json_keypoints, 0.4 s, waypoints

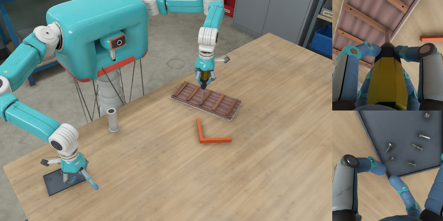R 498 -437 26, 0 0 -100, -26 97 0, 12, tips 0 -13 111, 96 0 108, 0 13 111, -93 0 111. L 506 200 153, 1 0 -100, 100 8 1, 26, tips 0 21 120, 21 0 121, 0 -19 120, -19 0 120. Base. Camera 1157 -585 903, -55 48 -68, 66 75 0
{"right": {"points": [498.5, -437.7, 146.0, 502.3, -452.9, 25.9, 494.1, -422.1, 26.0], "thumb": [0.0, -12.7, 111.2], "index": [96.5, 0.0, 108.2], "middle": [0.0, 12.6, 110.9], "ring": [-93.5, 0.0, 111.0]}, "left": {"points": [504.7, 199.7, 272.8, 529.4, 202.1, 153.1, 483.1, 198.3, 152.5], "thumb": [0.0, 21.2, 120.4], "index": [21.0, 0.0, 121.3], "middle": [0.0, -18.6, 120.2], "ring": [-18.7, 0.0, 120.4]}, "base": [0.0, 0.0, 0.000]}

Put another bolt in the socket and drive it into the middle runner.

{"right": {"points": [494.5, -438.3, 135.4, 498.2, -453.4, 15.4, 490.0, -422.8, 15.5], "thumb": [0.0, -12.8, 111.3], "index": [96.0, 0.0, 108.1], "middle": [0.0, 11.9, 111.2], "ring": [-96.6, 0.0, 108.0]}, "left": {"points": [504.4, 200.9, 265.9, 521.2, 202.7, 146.0, 489.7, 200.1, 145.7], "thumb": [1.0, -3.7, 104.5], "index": [-17.0, 5.0, 91.3], "middle": [6.0, 13.6, 97.0], "ring": [14.3, 6.0, 95.4]}, "base": [-0.5, 0.0, 0.000]}
